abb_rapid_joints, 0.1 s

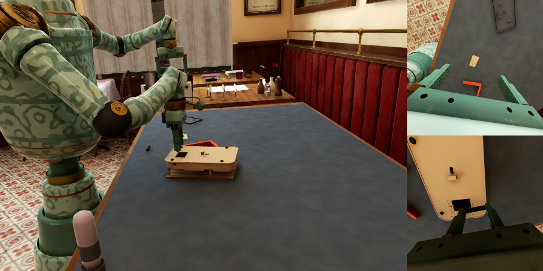R joints 48 16 -62 98 93 -130 120, 409 -53 113, -1 0 -100, -13 -99 1, 45. L joints 34 73 -19 116 131 -135 7, 380 417 285, 0 0 -100, 97 26 0, 110. Torso joints 373. Base. Camera 475 -1046 465, 2 95 -31, 100 -4 -6
T_ROB_R: MoveAbsJ [47.9,15.7,-62.5,97.7,92.8,-130.4,119.7], vmax, fine, tool0;
T_ROB_R: g_MoveTo 45.1;
T_ROB_L: MoveAbsJ [34.3,72.8,-19.0,115.8,130.8,-134.9,6.7], vmax, fine, tool0;
T_ROB_L: g_MoveTo 110.0;
Set_torso [372.8];
Set_base [0.0,0.0,0.0];

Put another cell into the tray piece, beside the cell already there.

T_ROB_R: MoveAbsJ [48.6,10.6,-62.7,91.3,88.7,-127.5,121.7], vmax, fine, tool0;
T_ROB_R: g_MoveTo 35.1;
T_ROB_L: MoveAbsJ [34.2,72.8,-18.9,115.8,130.9,-134.8,6.7], vmax, fine, tool0;
Set_base [0.0,0.1,0.0];
